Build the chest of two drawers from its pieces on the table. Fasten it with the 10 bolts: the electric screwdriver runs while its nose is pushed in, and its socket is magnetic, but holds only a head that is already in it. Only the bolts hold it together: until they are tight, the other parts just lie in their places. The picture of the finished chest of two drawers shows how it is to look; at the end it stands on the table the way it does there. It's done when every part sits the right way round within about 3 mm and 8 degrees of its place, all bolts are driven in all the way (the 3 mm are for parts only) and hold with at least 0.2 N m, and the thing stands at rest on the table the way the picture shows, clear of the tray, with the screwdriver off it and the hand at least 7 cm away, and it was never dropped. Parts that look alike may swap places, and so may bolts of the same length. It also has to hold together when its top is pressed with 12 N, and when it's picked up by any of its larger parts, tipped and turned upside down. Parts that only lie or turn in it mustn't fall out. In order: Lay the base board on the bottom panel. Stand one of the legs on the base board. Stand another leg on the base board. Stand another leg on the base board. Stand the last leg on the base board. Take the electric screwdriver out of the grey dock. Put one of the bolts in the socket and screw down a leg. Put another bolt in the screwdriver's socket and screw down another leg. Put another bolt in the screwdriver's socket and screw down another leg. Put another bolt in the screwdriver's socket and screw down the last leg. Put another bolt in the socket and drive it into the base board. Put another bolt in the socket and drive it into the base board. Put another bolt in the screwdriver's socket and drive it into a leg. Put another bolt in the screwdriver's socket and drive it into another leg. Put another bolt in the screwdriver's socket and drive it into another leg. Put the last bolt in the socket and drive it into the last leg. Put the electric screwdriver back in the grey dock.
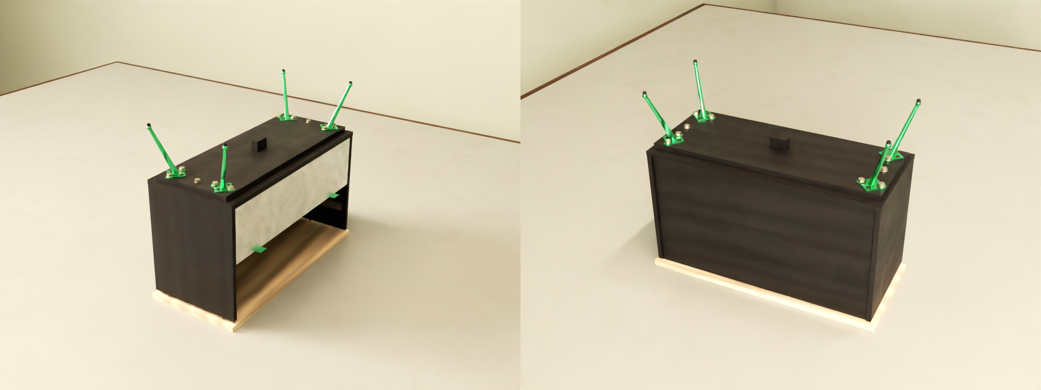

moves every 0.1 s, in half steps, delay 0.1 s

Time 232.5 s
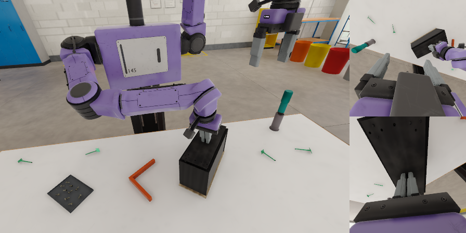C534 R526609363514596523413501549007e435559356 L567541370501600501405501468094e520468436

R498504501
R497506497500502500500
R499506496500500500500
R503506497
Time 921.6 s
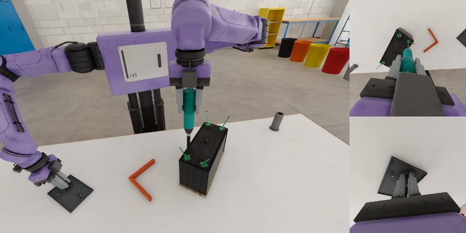C534 R386647345524597505482500598009e334546400 L507565346501600500401501511036e566525403

hold
hold
hold
hold
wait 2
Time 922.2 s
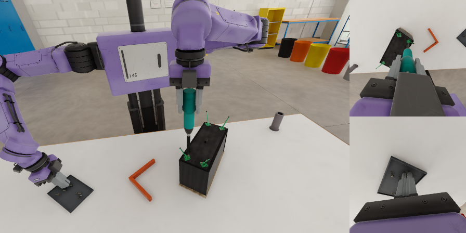C534 R386647345525597505482500598002e334546400 L507565346501600500401501511036e566525403

hold
hold
hold
hold
hold
hold
hold
hold
hold
hold
hold
hold
hold
R500500500
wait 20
R500488500 L500484500
R502468499 L498462501
R512444498506508504500 L492434503500502500500
R530426500515520512500 L482410504500506500500e474450499
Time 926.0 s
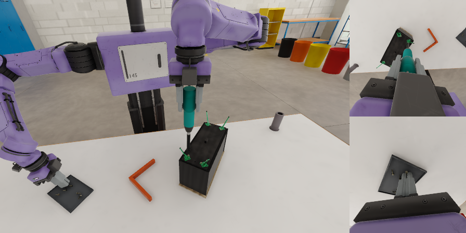C534 R386645345525597505482500598002e334546401 L507562346501600500401501511036e566524404

R553414500525532521500 L457406505498518501500
R573408501534544528500 L425420504498532501500
R587408500539550533500 L394442502498544501500e424470466
R594412502543554536500 L375458502499552498500
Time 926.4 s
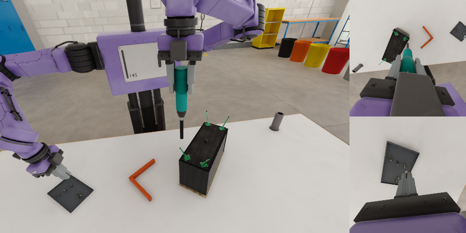C534 R394631345516598514500486599002e334545398 L500549346500600499402501521036e561516403

R599418503543556536500 L370468504500556500500e406490457
R601420504543556536500 L375474507500554500500
R602422506543558536500 L395488508500546500500
R603426508543556536500 L425506506500532500500
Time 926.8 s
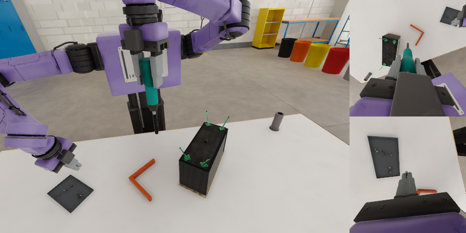C534 R411617346504593536537465586002e345544376 L479543347501600500414501551036e543513395

R601432508543558536500 L455516504500520500500
R603438508543558536500e593478411
R604442505543558536500 L492508501e495514493
R603448503544556535500
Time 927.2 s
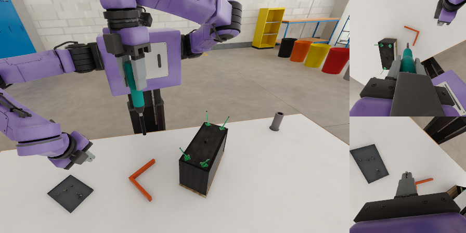C534 R425608347501584554564459564002e356541364 L473546347501600500419501558036e539514393

R603452503544556535500
R605456503543558536500
R606460504543558536500
R608464504542558534500e583494466
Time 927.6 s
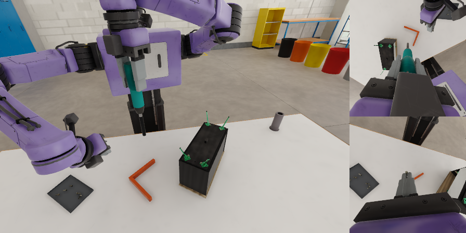C534 R441600347505570572587462531002e371538354 L473546347501600500419501558036e539516393

R607468502542558534500
R609474501542558534500
R608480499540556534500
R604488499539554533500e560518485
